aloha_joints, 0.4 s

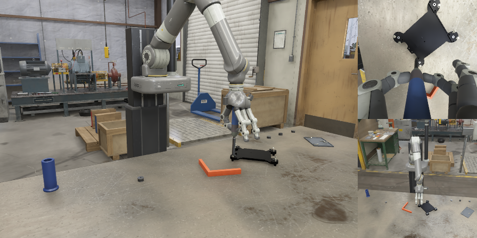R joints -15 37 1 113 -8 33 6, 540 147 128, 2 2 -100, 100 3 2, 22, tips 0 -26 156, 30 95 177, 0 20 159, -30 95 176. Torso joints 815. Base. Camera 1361 -598 426, -85 48 -22, 49 87 0
[-0.269, 0.651, 0.023, 1.968, -0.147, 0.577, 0.112, 0.15, 0.000, -0.026, 0.156, 0.030, 0.095, 0.177, 0.000, 0.020, 0.159, -0.030, 0.095, 0.176, 0.815, 0.000, 0.000, 0.000]

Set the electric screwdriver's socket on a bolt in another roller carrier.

[-0.269, 0.672, 0.023, 1.966, -0.143, 0.558, 0.118, 0.05, 0.000, -0.011, 0.150, 0.030, 0.095, 0.177, 0.000, -0.005, 0.145, -0.030, 0.095, 0.176, 0.814, 0.000, 0.000, 0.000]
